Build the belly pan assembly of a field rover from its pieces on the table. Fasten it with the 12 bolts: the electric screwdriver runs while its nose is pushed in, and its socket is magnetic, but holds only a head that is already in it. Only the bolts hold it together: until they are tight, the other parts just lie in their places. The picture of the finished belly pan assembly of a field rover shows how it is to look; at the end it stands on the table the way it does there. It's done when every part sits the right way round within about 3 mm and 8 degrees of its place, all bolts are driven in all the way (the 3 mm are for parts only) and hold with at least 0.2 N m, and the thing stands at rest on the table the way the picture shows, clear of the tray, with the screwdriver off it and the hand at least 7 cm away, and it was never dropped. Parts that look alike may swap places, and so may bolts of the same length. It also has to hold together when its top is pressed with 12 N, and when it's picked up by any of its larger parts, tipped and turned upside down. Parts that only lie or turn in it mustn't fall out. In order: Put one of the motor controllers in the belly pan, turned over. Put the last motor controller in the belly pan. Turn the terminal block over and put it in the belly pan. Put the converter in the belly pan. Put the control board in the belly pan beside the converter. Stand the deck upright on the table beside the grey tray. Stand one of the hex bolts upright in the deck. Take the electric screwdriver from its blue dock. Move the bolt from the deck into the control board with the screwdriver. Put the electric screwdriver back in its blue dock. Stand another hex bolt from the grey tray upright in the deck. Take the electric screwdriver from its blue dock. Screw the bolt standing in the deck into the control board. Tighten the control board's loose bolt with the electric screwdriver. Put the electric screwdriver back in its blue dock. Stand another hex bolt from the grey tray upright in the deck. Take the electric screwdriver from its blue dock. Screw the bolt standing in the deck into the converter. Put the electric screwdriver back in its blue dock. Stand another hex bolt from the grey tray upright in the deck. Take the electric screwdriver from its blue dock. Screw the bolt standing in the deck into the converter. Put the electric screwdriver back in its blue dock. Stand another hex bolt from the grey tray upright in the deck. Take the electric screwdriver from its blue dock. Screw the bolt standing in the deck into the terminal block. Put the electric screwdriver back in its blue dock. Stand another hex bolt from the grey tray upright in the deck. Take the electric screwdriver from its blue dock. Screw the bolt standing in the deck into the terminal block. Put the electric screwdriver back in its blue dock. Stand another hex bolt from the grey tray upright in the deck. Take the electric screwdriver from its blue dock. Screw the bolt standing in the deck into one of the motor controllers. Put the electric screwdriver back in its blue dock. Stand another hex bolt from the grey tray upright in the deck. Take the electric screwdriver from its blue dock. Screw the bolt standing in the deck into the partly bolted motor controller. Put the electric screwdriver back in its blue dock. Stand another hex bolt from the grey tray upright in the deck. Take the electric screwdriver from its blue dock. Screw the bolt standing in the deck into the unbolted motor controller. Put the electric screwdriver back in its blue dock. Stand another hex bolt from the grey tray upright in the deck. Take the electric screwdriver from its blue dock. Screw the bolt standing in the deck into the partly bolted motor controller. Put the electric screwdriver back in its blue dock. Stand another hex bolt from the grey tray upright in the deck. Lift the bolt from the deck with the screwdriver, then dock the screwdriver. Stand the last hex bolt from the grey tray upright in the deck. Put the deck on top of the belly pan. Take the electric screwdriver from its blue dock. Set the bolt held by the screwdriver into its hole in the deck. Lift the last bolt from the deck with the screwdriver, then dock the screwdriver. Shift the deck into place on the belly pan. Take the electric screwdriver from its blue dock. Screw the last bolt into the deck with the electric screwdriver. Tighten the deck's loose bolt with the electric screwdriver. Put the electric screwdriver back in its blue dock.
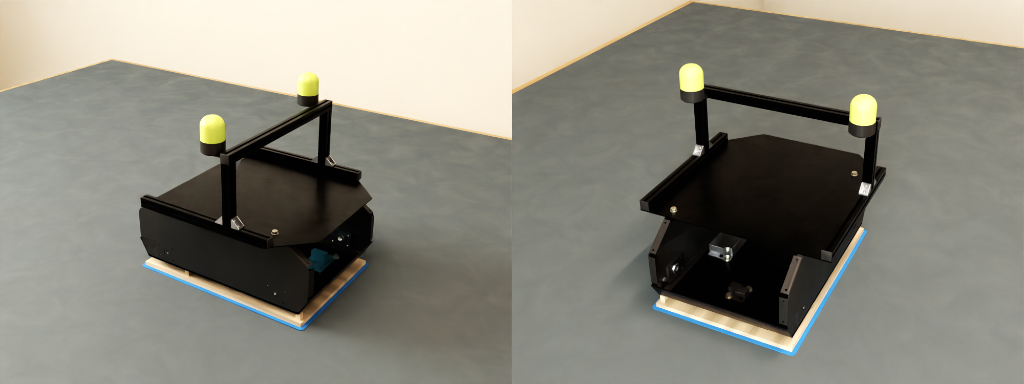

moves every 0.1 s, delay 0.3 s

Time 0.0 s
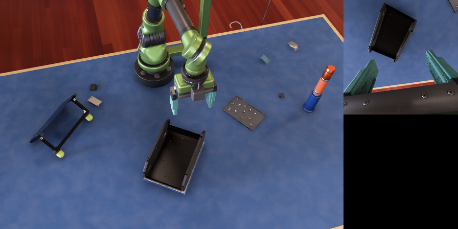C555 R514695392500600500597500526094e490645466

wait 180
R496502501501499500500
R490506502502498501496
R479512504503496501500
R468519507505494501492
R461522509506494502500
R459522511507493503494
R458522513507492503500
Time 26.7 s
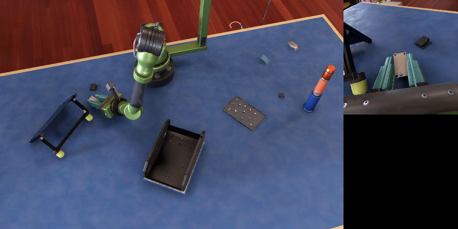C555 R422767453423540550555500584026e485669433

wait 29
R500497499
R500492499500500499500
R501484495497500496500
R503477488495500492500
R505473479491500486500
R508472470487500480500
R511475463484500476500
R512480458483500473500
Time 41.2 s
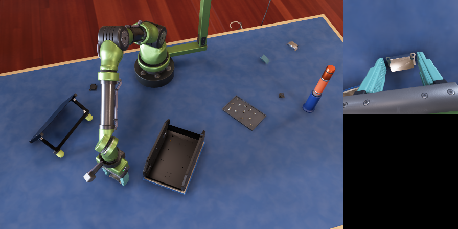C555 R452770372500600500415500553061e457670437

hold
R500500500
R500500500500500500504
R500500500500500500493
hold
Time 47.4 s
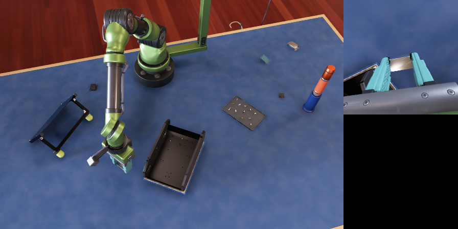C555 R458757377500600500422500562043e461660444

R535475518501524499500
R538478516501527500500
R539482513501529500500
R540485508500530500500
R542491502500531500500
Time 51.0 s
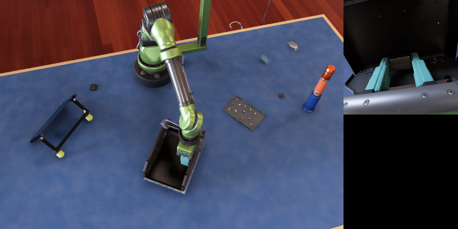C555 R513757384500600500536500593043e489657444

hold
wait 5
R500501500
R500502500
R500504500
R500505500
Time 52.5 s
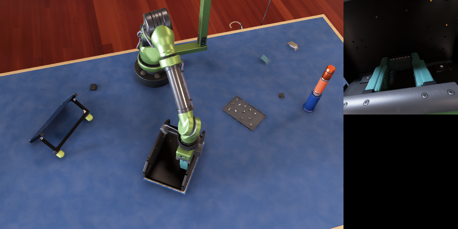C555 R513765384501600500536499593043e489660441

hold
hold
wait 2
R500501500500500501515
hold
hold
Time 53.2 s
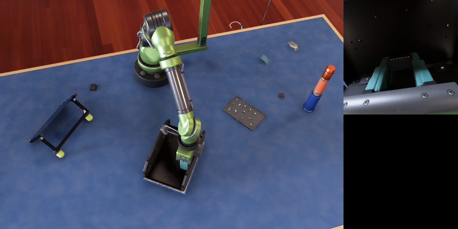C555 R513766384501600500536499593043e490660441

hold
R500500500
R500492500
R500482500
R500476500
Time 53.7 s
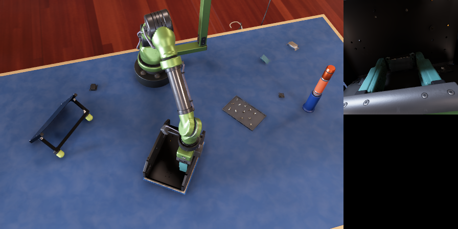C555 R513766384500600500536500593058e490660441

R500475500
R500482499
R500492499
hold
hold
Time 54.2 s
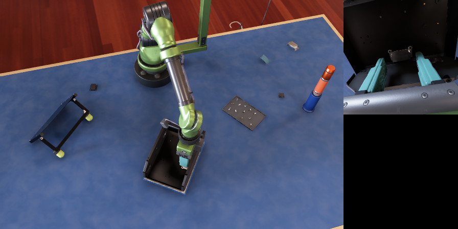C555 R513756384500600500536500593058e489657445

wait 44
R500499501
R500494501
R500487500
R500478499
R502472500500501500500
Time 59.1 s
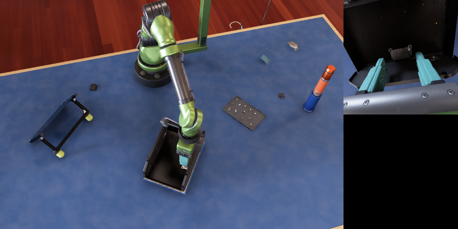C555 R513754385500600500536500593058e489656446

R508471504500503500500
R516473508501506501504
R525479515501510502500
R534486520501514503500
R540490523502516503500
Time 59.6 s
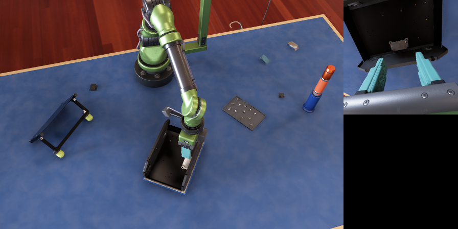C555 R515741386500600500540500592058e489652451

R543492523502517503503
R542494525503517503500
R541496526503517502500
R541496527503517502500
R540497528503517502500
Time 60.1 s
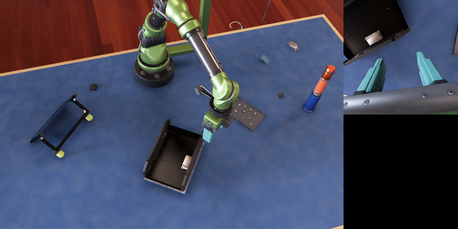C555 R533734396495600503561500579062e497651456

R540498528503517502500
R540499529503517502503
R540500530503517502500
R539501530504517501504
R538504531504516500500
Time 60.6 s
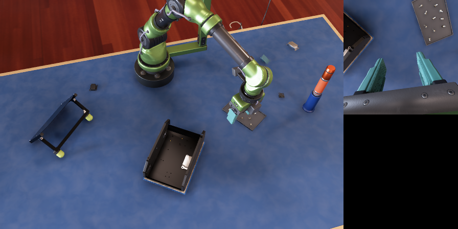C555 R558732412492599512585500553061e508653458

R537505533503516500500
R536505535503516501500
R535505536504516501500
R534505538504515500500
R533504539503515499506
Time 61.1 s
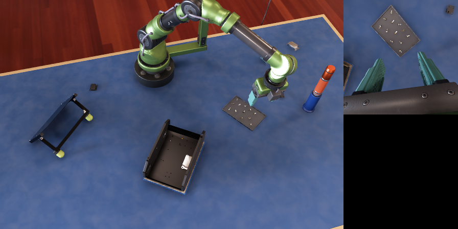C555 R577734428495598519596500526065e518658460

R533505540503515499500
R532506540503515500503
R530507541503515500500
R528508541503515499500
R527509541503514498500
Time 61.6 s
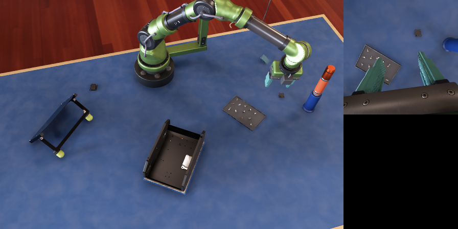C555 R598737451501596527600500494065e527661465

R525508542503514499500
R524508543503514499500e509504511
R523510543503513498503e507506505
R522511543503513498500e507507502
R521510543503513498500e508508501
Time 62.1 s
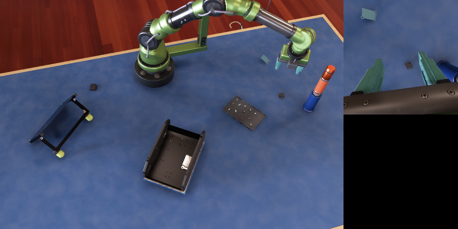C555 R611741472509595530595501470068e534664473

R520511543502513498500e509510502
R519511543502513498504e510511504
R517512544503512498500e511512507
R516512545502512498500e512513509
R516512546502512498500e513515512
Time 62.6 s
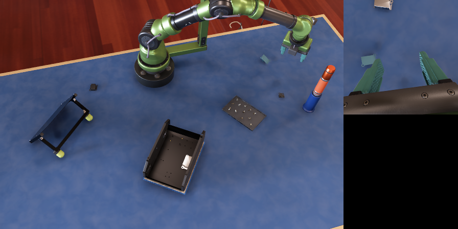C555 R625747499520593531584500445072e539668475

R516512545502512498500e514517514
R515513542502511498500e514518515
R513512538502510498504e514521512
R510509528501508499500e511519505
R507505516501505499500e507514501
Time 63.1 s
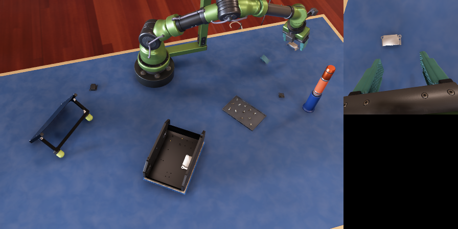C555 R634754523530591529569500428072e546676481

R503502507
R501500502500501499497
R500500500500500500500
hold
hold
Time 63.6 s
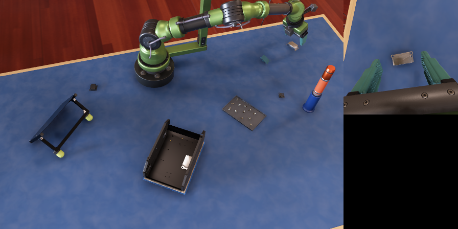C555 R638758534534590527562500422076e551685485

hold
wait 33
R500501500500500500493
R502507502e504509498
R506515505500499500500e508520498
R506518504500499500504
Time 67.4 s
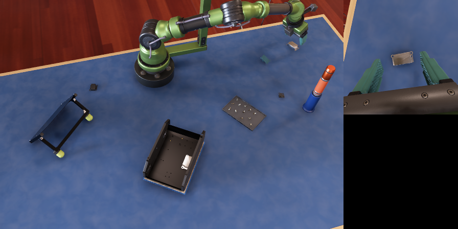C555 R638757534534590527562500422073e551685485

R504518502e506516499
R502515501
R501512500500500500504
R500508500500500500504
R500503500
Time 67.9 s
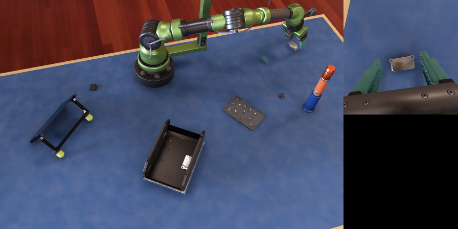C555 R640765536534590527563500422070e554693484

hold
hold
R500500500500500500493
hold
R500500500500500500493
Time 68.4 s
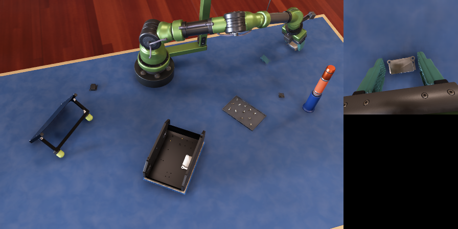C555 R640768536534590527563500422063e555695484

hold
R500500500500500500493
hold
R500500500500500500493
hold
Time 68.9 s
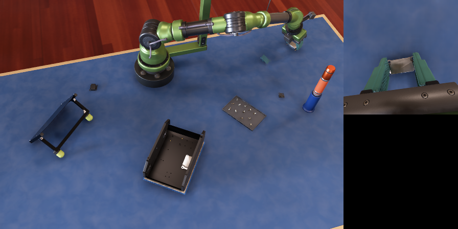C555 R640768536534590527563500422046e555695484

hold
R500500500500500500504
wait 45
R500499500
R500495499
R499489498
R497484491
R495480482500502500500
R493480471500503500500
R491483462500504500500
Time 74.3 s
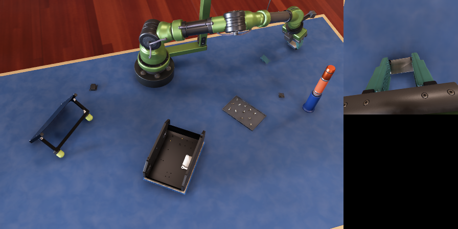C555 R640766535534590527563500422043e554693484

R489485457500505500500e483483469
R487485456500505500500
R487486455500504501500
R486487456500504501500
R484487456500505500500
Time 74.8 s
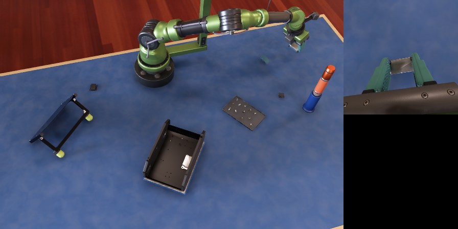C555 R635756518536590525558500418043e547683472

R482487455500506500500
R481487456500506501500e474487477
R480488458500505501500
R479488458500505500500
R478487458500505500500
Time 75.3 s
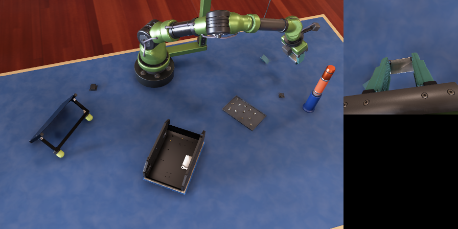C555 R628749496538590522551500414043e534673458

R477488459500506500500
R475490459500506500500
R474491459500506501500e470492487
R473492460500506501500
R472492461500506500500
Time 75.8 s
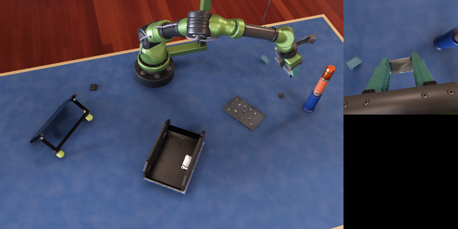C555 R615742470541590518540500408043e518666448

R471492462500506500500
R470493463500506500500e469494494
R468494465500506501500
R467495465500507501500
R466495465500507500500e469496499
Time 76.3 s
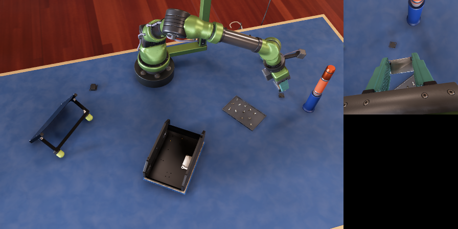C555 R599737448542590513529500404043e501661443

R464495466500507500500
R463494469500507500500
R462494471500507500500
R460495472500507500500e469497506
R459496474500507501500
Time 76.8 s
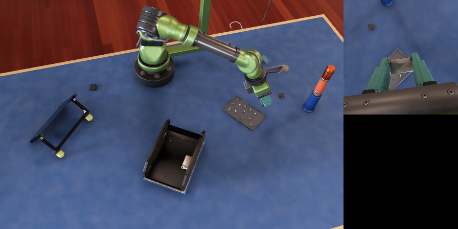C555 R581734429544590507516500401043e484658442

R458496475500507501500
R457497477500508500500e471498511
R456498478500508500500
R456499479500508500500
R456499480500508500500
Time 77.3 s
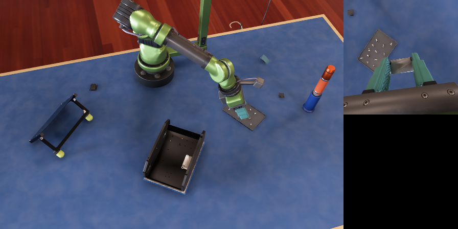C555 R558731414544590501503500400043e467656447

R456501482501508500500e476502512
R456503484501507501500e482499515
R461504488500506501500e507483524
R466503490500506500500e523476527
R468502490500506500500e522482522
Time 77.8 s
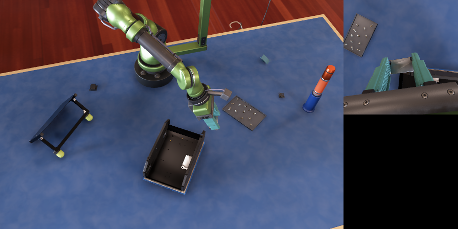C555 R534730403544589494487500401043e452656455

R464504489500507500500e515488515
R457508488500508501500e509493510
R456511489500507501500e505497505
R459514490500507500500e503499500
R469520493499506500500e502502495
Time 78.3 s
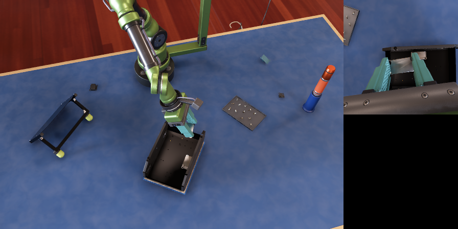C555 R516732397544589490477501403043e459647466

R480527497e500504490
R490532500500502501500e500506485
R496535501
R498535501500500500500
R499533500
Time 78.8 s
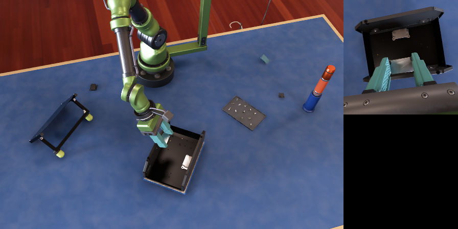C555 R494742392542589484465500406043e460648465

R497532502
R494528504
R492523504
R500497500500500500500
hold
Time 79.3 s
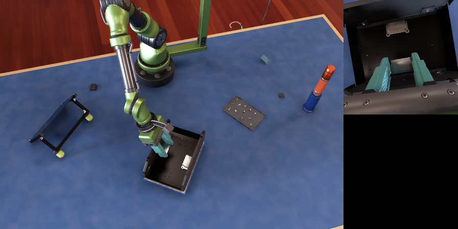C555 R495757391541590484464500407043e459652456

hold
R500500500500500499500
hold
hold
hold
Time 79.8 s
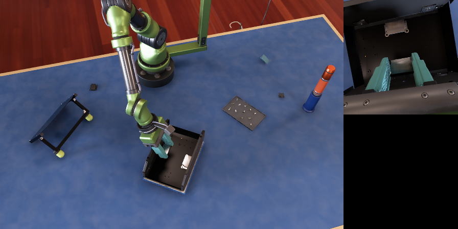C555 R496757391540590484464499407043e459652456

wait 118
R500499500
R501497500
R502492499
R502486499
R502479499
R501472499
R501469499
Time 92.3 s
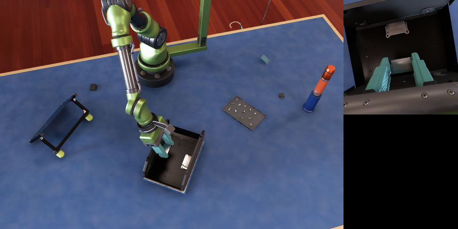C555 R496756391540590484464500407043e460652456

R500467500
R496468504
R489471509
R482481514500500499500e510491520
R476496518
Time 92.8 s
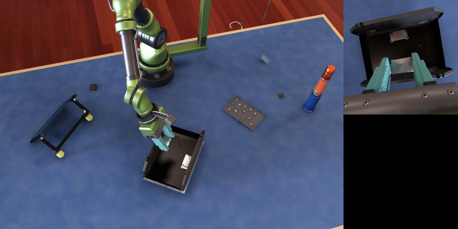C555 R496741391540590484464500407043e465646464

R475512518e505497506
R476527517501500499500
R480536515e493504489
R482541513
R486542510500500500500
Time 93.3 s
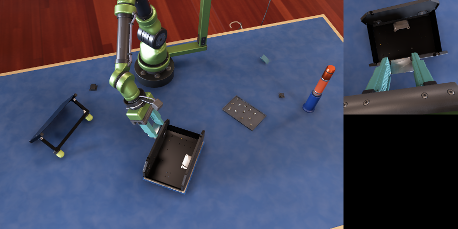C555 R486735398541590484464500407043e469642474

R488541508
R491537507
R494531505e488512482
R497524502
R499516501
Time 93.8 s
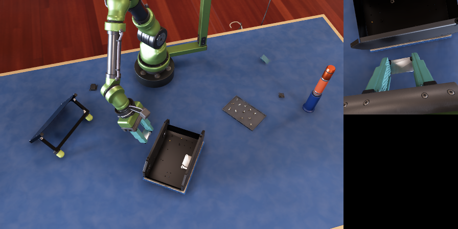C555 R477757405542589485464501407043e461647465

R500509501
R500504500
hold
hold
hold
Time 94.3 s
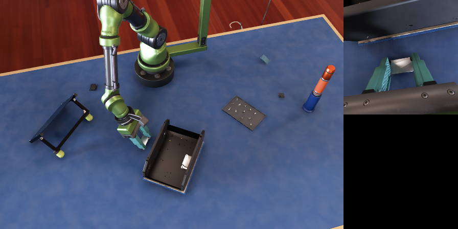C555 R475768406542589484464501407043e456652458

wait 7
R500501500500500499517
hold
hold
hold
hold
hold
R500499500500500501500
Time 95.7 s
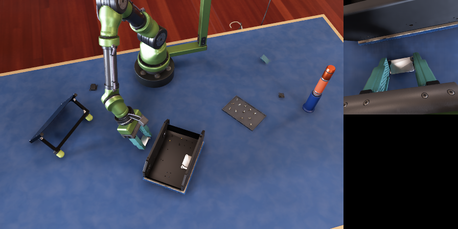C555 R475769406542589484464501407055e456652458

R500492500501500502500
R500485500502500505508
R502484499506499514500
R503487499509499523514
R503488498510500525500
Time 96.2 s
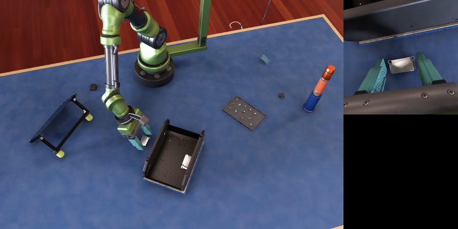C555 R475766406540590485464501407060e457651459

R502488497508500523500
R501492498505500515500
hold
hold
hold
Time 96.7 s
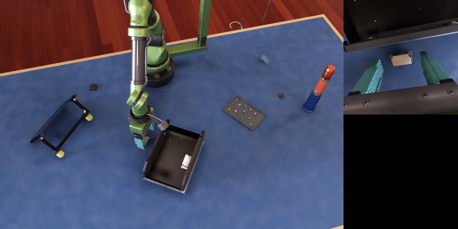C555 R477759405503600499465501406074e477647460

R501500500500500500500
hold
R500500500
hold
hold
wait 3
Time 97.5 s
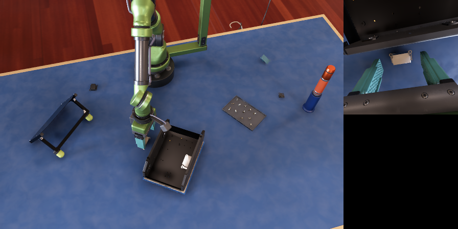C555 R477759405501600500464501407074e479647460

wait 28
R498504502500500500493
R495513504
R493518504
R495518502500500501493
R497516501
R499513501
R499509501
R500504500
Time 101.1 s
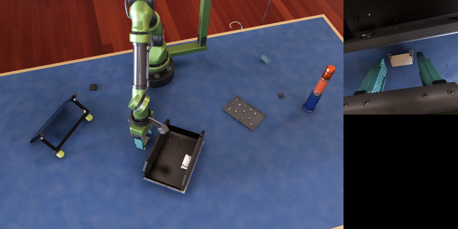C555 R474766407500600500464501407059e478649456

hold
R500500500500500500503
R500500500500500500493
hold
hold
R500500500500500500493
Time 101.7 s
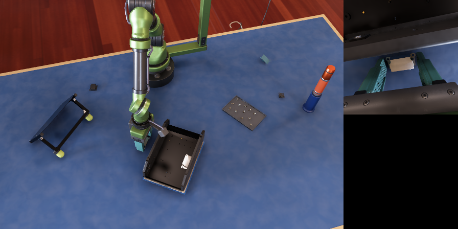C555 R474770407500600500464500407059e478650453

R500500500500500500493
R500500500500500500493
hold
R500500500500500500493
R500500500500500500493
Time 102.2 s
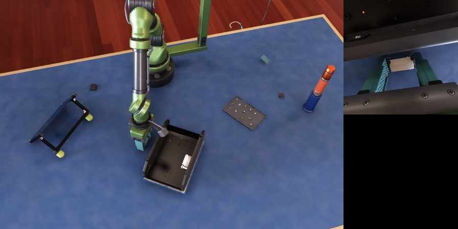C555 R474770407500600500464500407052e478650453

hold
R500500500500500500493
R500500500500500500493
hold
hold
